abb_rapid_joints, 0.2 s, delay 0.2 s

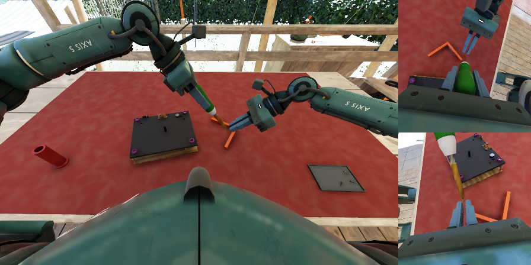R joints 74 61 -80 112 -65 55 -50, 420 -120 137, 0 72 -69, 100 -1 0, 8. L joints 94 33 -79 106 -73 68 -7, 420 -13 248, -1 -58 -82, -98 -14 11, 35. Torso joints 316. Base. Head 0 50. Camera 107 0 480, 64 0 -77, 0 -100 0
T_ROB_R: MoveAbsJ [74.4,60.6,-80.3,111.9,-64.8,55.3,-50.2], vmax, fine, tool0;
T_ROB_R: g_MoveTo 7.6;
T_ROB_L: MoveAbsJ [94.2,33.2,-79.0,105.7,-72.5,68.4,-7.4], vmax, fine, tool0;
T_ROB_L: g_MoveTo 34.5;
Set_torso [316.3];
Set_base [0.0,0.0,0.0];
Set_head [0.0,50.0];

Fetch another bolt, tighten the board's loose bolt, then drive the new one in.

T_ROB_R: MoveAbsJ [76.5,71.9,-79.3,115.5,-64.8,64.7,-48.2], vmax, fine, tool0;
T_ROB_R: g_MoveTo 8.8;
T_ROB_L: MoveAbsJ [97.3,35.1,-77.9,101.3,-69.2,76.6,-11.8], vmax, fine, tool0;
T_ROB_L: g_MoveTo 0.9;
Set_base [0.0,0.1,0.0];
Set_head [0.0,49.9];
